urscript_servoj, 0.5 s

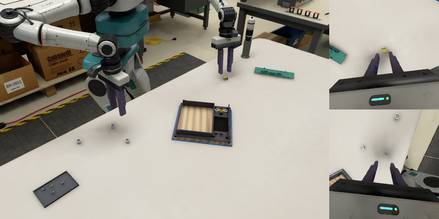R joints 95 121 -114 137 -106 78 137, 192 -442 78, 0 0 -100, -88 47 0, 46. L joints 78 15 -95 74 80 -70 9, 537 24 43, 9 -13 -99, -78 -63 1, 36. Torso joints 358. Base. Camera 617 -1194 718, -24 76 -61, 96 29 -1
servoj([1.6520, 2.1097, -1.9885, 2.3896, -1.8546, 1.3662, 2.3841]) # right
rq_move(163) # right
servoj([1.3656, 0.2610, -1.6622, 1.2837, 1.3985, -1.2221, 0.1593]) # left
rq_move(182) # left
set_torso([0.358])
set_base([0.000, 0.000, 0.0000])

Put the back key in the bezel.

servoj([1.6505, 2.1916, -2.0512, 2.3317, -1.8963, 1.3071, 2.8300]) # right
rq_move(173) # right
servoj([1.3697, 0.2624, -1.6603, 1.2859, 1.3995, -1.2242, 0.1604]) # left
set_base([0.000, 0.000, 0.0001])
